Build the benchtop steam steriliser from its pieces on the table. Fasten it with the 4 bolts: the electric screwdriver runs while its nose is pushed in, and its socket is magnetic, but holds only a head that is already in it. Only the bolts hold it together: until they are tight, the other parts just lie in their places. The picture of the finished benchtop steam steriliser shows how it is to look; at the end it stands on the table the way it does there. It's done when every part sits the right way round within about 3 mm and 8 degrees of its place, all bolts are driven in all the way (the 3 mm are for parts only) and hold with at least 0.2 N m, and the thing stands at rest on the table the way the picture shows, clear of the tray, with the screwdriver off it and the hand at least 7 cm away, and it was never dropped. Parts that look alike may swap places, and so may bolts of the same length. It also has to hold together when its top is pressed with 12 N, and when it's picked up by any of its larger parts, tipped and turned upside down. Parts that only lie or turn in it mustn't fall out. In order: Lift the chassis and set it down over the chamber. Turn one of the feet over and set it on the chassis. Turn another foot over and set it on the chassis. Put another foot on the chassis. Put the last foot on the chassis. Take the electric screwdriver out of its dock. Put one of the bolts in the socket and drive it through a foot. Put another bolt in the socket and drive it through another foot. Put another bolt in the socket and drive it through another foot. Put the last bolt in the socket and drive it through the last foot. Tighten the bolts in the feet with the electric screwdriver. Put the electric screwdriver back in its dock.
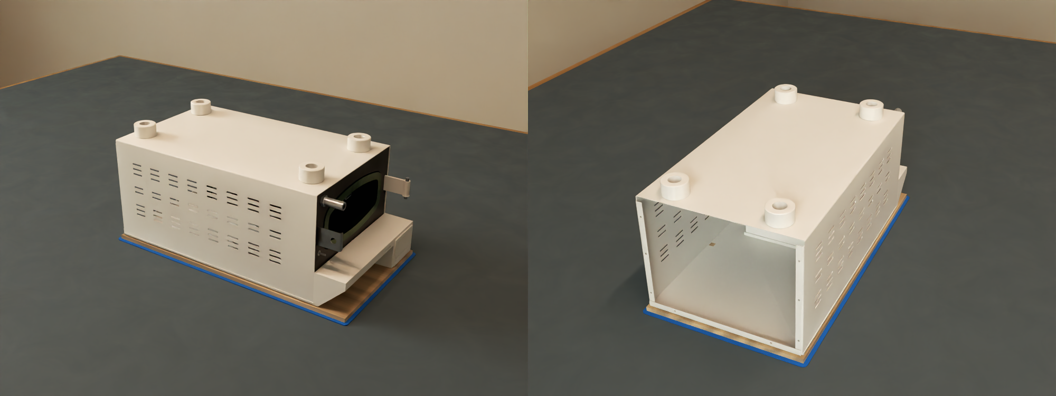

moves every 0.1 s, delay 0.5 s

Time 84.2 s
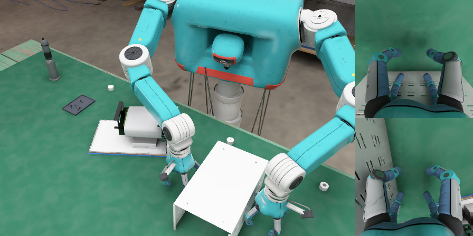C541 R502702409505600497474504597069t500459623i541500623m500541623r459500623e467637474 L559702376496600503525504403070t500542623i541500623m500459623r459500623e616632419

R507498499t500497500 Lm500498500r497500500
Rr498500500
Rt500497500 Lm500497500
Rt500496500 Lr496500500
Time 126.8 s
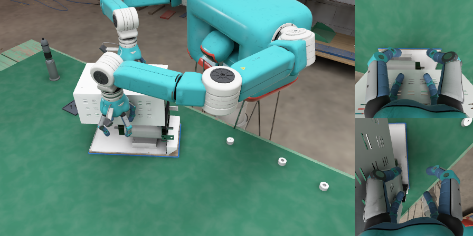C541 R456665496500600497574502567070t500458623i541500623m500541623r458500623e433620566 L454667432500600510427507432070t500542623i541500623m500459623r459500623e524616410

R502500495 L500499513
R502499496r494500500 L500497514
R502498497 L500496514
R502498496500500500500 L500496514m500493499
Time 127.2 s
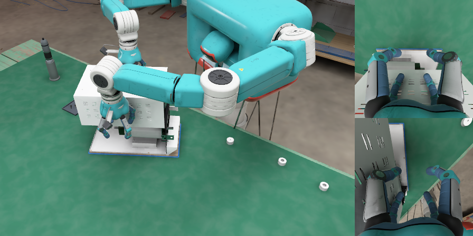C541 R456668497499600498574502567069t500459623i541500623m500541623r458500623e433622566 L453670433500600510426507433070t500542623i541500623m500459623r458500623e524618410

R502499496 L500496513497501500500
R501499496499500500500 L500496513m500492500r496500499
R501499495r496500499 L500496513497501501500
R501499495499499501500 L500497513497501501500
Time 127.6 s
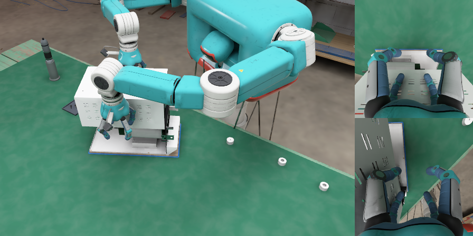C541 R456669497499600498574502567070t500458623i541500623m500541623r458500623e433622567 L453671434500599510426507433070t500542623i541500623m500459623r457500623e524618410

hold
R501497495
Lm500494499
hold
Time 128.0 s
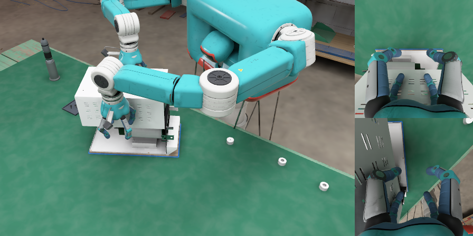C541 R456670498500600496575503567070t500458623i541500623m500541623r458500623e433623568 L453671434500600508426506433071t500542623i541500623m500458623r458500623e523618411

hold
Lm500494499
Rr496500500 Lm500495499
R501497494t500496499
R501498494 L500498512
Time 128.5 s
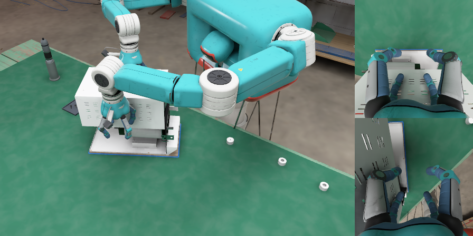C541 R456671498499600495574504567069t500459623i541500623m500541623r458500623e433624569 L453671434500600507426505433071t500542623i541500623m500458623r458500623e523618411

R502500494 L500501512498501500500
R502502494t500495500 L501503512m500494499
R502505494 L501506512
R501507494 L500509512
R501510494 L500511512
R501512494 L500513512
R501513494 L500515512
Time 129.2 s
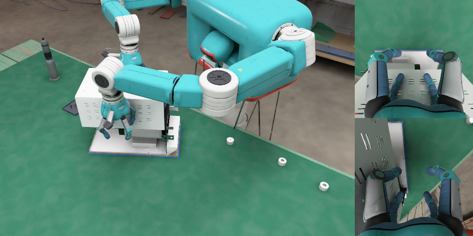C541 R456672498499600495575504567069t500459623i541500623m500541623r458500623e433625569 L453672434500600507426505433070t500542623i541500623m500458623r458500623e523618411

R501513494 L500516512
R501514494r497500499 L500515512
R502514494 L500514512
R502512494 L501513512m500493499
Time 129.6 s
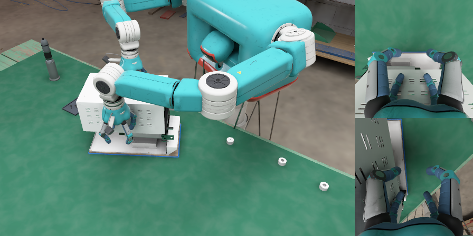C541 R456678498499600495575504567070t500458623i541500623m500541623r458500623e433628569 L453678434500600507426505433070t500542623i541500623m500459623r458500623e523621411

R502509494 L500511512
R501507494 L500509512
R501505494 L500507512
R502504494 L501505512
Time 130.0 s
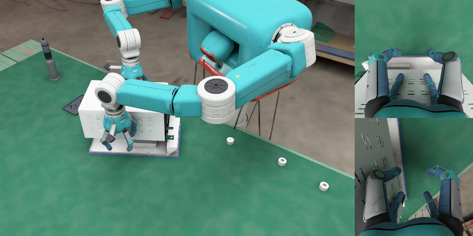C541 R456686498499600495575504567070t500458623i541500623m500541623r459500623e434632569 L453686434500600507426505433070t500542623i541500623m500459623r458500623e523625412

R503503494r495500500 L502503512
R503502494 L502503512
R503502494t500497499 L502503512
R503503494 L502503512
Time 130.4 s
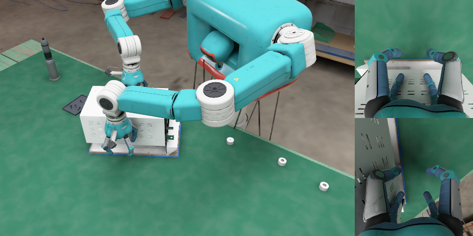C541 R456691498499600495575504567070t500458623i541500623m500541623r459500623e434635569 L453691434500600507426505433070t500542623i541500623m500459623r458500623e523628412

R502503494 L501504512
R501503494 L500505512m500492500
R501504494 L500504512
R501502494t500495500 L500503512
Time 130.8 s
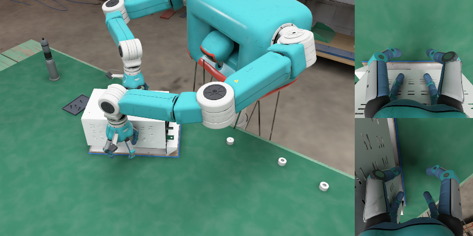C541 R457694498499600495575504567070t500458623i541500623m500541623r458500623e435637569 L454694434500600507426504433070t500542623i541500623m500459623r458500623e523629412

R501500494 L500501513
L500499513m500494499r494500500
Lm500495499
hold
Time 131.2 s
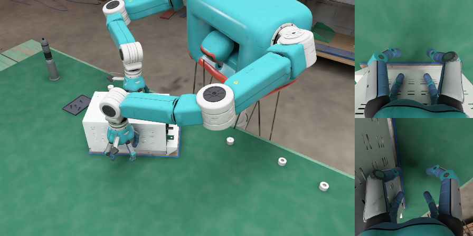C541 R457697498499600495575504567069t500459623i541500623m500541623r458500623e435638569 L454697434500600507426504433071t500542623i541500623m500457623r458500623e524631413

Rr497500500
Lm500495499r496500499
hold
hold
Lm500495499r496500499
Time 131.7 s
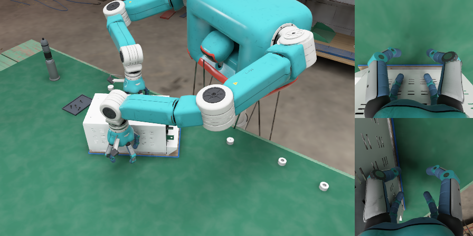C541 R457698498499600495575504567070t500458623i541500623m500541623r458500623e435639569 L454698434500600507426504433071t500542623i541500623m500458623r458500623e523632413

Rt500496500
hold
hold
Rr498500499
hold
hold
hold
Rt500497500r497500500
Lr494500500
Rt500498499
Rr497500500
hold
Rr497500500
hold
Lr496500499
Rt500496500
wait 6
Lr495500500
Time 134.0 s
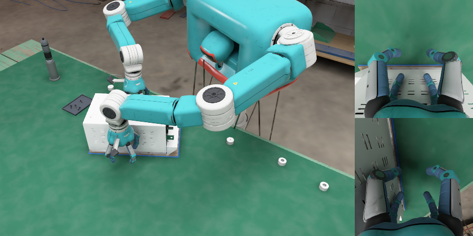C541 R457698498499600495575504567070t500458623i541500623m500541623r458500623e435639569 L454698434500600507426505433070t500542623i541500623m500458623r458500623e523632413

Rr498500500 Lm500494500
hold
Rt500496500
hold
Lm500495499
hold
hold
Lm500495499r497500499
Rt500498499r499500499
hold
hold
hold
Rr497500500
Rt500496500 Lr495500500
hold
Rr497500500
Rt500496500
Rr496500500
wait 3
Rr497500500 Lm500494499
hold
R502496494 L501498512
L501499512
R503497494 L501499512m500493500r497500499
R503498494t500498500 L501499512
R502498493 L501500512
R502499494t500498499 L501500512
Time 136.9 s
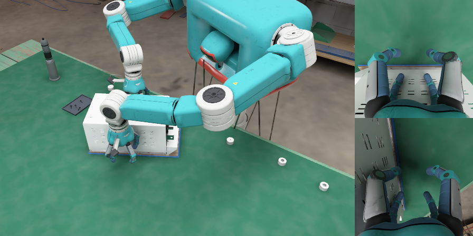C541 R457698498499600495575504567070t500458623i541500623m500541623r458500623e435639569 L454698434500600507426504433070t500542623i541500623m500459623r458500623e524632413

R502499494 L500500512
R501498494 Lr495500500
R501498494 L500499512m500495499
hold
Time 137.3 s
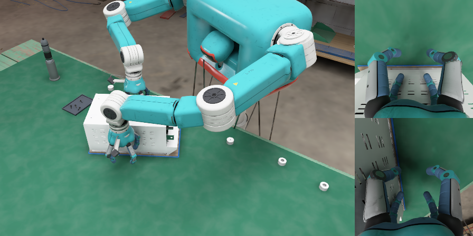C541 R457699498499600495575504566070t500458623i541500623m500541623r458500623e436639569 L454699434500600507426504433071t500542623i541500623m500458623r459500623e524632413

Rt500496500
Lm500495499
hold
Rr497500499
